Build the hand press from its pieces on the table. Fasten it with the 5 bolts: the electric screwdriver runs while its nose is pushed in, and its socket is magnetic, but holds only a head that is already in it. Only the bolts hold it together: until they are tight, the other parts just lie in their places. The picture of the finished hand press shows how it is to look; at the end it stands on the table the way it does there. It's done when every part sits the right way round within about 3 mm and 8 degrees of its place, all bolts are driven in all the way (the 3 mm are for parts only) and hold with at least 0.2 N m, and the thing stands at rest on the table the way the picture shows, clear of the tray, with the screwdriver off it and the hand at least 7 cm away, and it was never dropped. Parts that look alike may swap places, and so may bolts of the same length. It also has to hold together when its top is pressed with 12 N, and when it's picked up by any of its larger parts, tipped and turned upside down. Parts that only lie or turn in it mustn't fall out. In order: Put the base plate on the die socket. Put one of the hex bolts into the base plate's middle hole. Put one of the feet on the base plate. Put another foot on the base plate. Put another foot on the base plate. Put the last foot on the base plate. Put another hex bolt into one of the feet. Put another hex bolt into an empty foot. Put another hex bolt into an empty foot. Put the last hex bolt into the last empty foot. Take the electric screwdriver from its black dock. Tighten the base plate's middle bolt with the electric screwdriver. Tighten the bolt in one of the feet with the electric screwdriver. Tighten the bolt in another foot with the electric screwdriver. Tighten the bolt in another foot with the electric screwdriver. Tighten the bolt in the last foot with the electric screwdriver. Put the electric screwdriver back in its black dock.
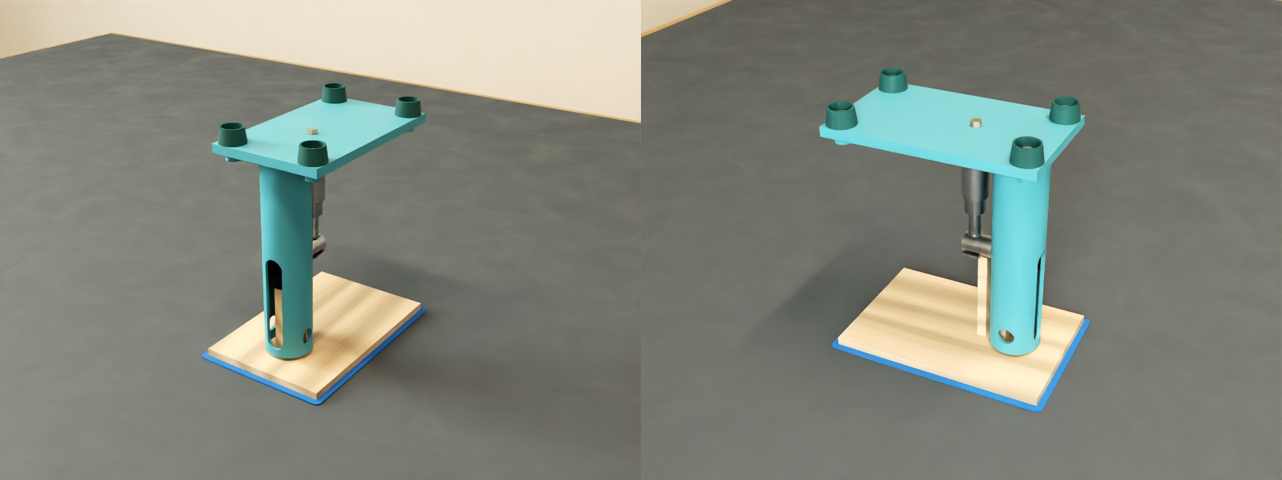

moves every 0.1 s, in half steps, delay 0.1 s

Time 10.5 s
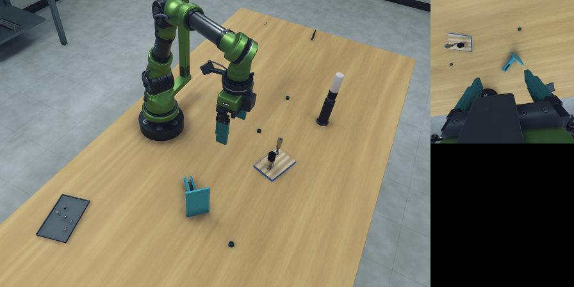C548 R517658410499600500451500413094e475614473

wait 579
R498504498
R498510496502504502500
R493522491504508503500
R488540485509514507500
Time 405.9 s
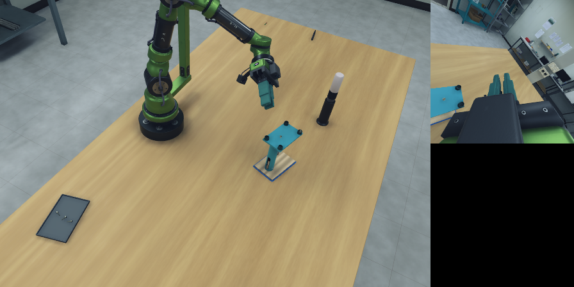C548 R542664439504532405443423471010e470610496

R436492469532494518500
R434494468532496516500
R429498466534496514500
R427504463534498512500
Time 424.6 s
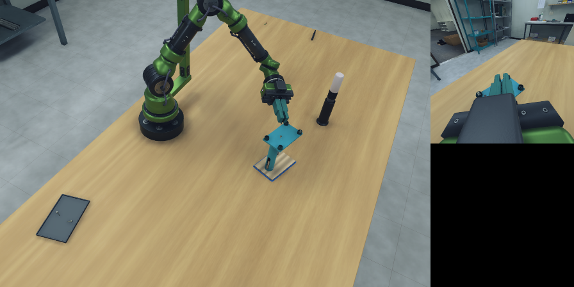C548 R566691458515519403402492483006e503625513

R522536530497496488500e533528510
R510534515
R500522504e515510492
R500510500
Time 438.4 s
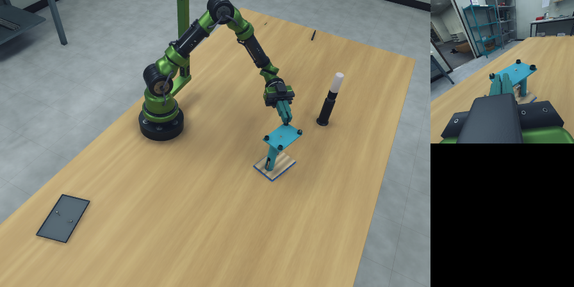C548 R570700464519514403402499481009e510631515

hold
hold
hold
hold
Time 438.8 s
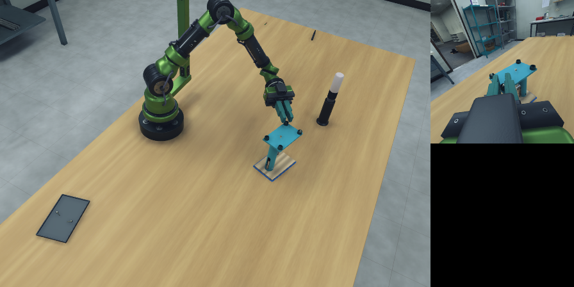C548 R570700464519514403402499481014e510631515

hold
hold
hold
hold
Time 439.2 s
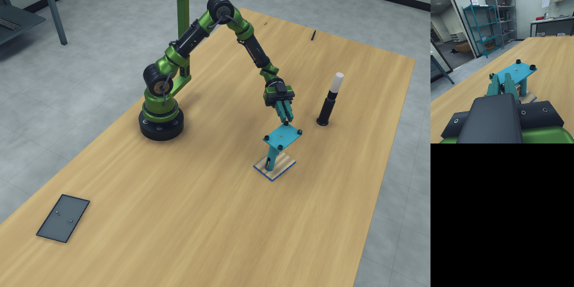C548 R570700464519514403402499481014e510631515

hold
hold
hold
hold
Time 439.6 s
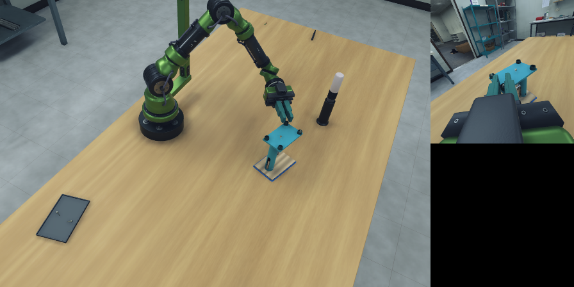C548 R570700464519514403402499481014e510631515

hold
hold
hold
hold
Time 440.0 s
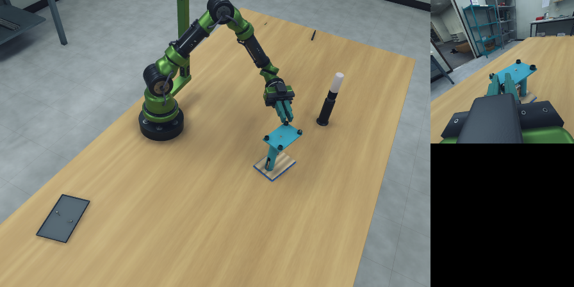C548 R570700464519514403402499481014e510631515

hold
hold
hold
hold
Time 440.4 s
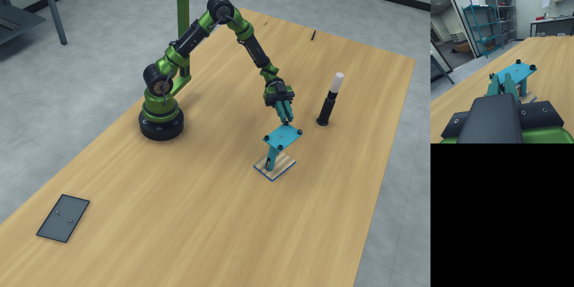C548 R570700464519514403402499481014e510631515

hold
hold
hold
hold
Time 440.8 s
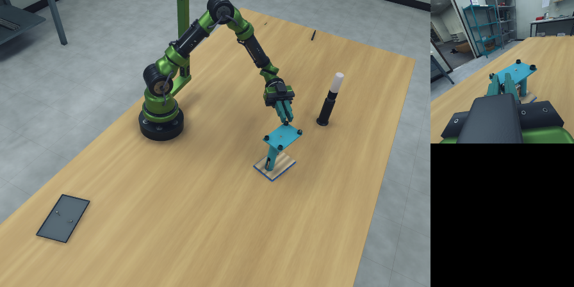C548 R570700464519514403402499481014e510631515

hold
hold
hold
hold
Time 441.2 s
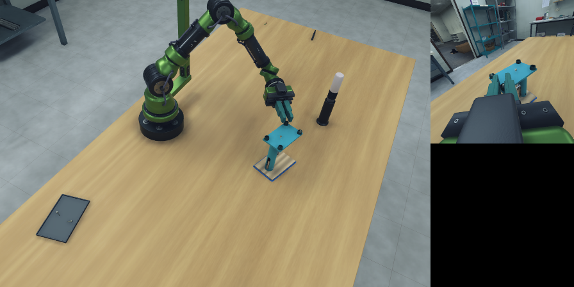C548 R570700464519514403402499481014e510631515

hold
hold
hold
hold
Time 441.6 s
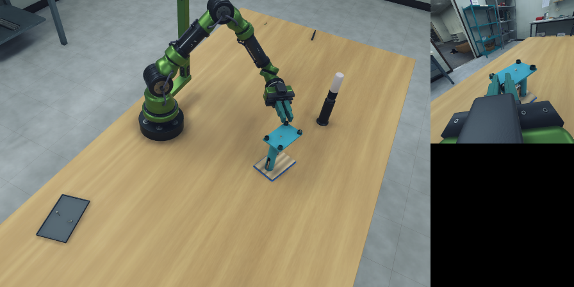C548 R570700464519514403402499481014e510631515

hold
hold
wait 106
R498490498
R496480498500502500496
